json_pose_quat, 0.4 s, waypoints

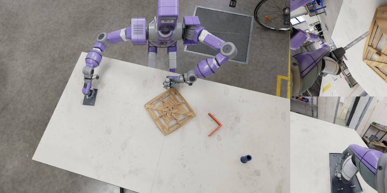R 434 -577 22, 17 23 -96, 84 -55 2, 0, tips 18 40 106, 20 53 107, 7 45 63, -10 43 56. L 452 -10 182, 68 -68 -27, 73 65 19, 0, tips 35 -64 103, 20 -37 68, 5 -36 68, -9 -33 61. Base. Camera 1170 -88 1689, -40 -4 -92, -1 100 -3
{"right": {"position": [0.434, -0.577, 0.022], "rotation": [0.060, -0.869, -0.473, -0.130], "gripper": 0.000, "thumb": [0.018, 0.040, 0.106], "index": [0.020, 0.053, 0.107], "middle": [0.007, 0.045, 0.063], "ring": [-0.010, 0.043, 0.056]}, "left": {"position": [0.452, -0.010, 0.182], "rotation": [0.577, 0.377, 0.703, -0.174], "gripper": 0.000, "thumb": [0.035, -0.064, 0.103], "index": [0.020, -0.037, 0.068], "middle": [0.005, -0.036, 0.068], "ring": [-0.009, -0.033, 0.061]}, "base": [0.000, 0.000, 0.000]}

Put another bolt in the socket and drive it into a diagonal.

{"right": {"position": [0.467, -0.477, 0.046], "rotation": [0.110, -0.801, -0.552, -0.205], "gripper": 0.001, "thumb": [0.019, 0.043, 0.105], "index": [0.020, 0.050, 0.105]}, "left": {"position": [0.529, -0.003, 0.221], "rotation": [0.624, 0.166, 0.733, -0.212], "thumb": [0.034, -0.064, 0.102], "index": [0.021, -0.046, 0.056], "middle": [0.005, -0.045, 0.061], "ring": [-0.010, -0.041, 0.054]}}
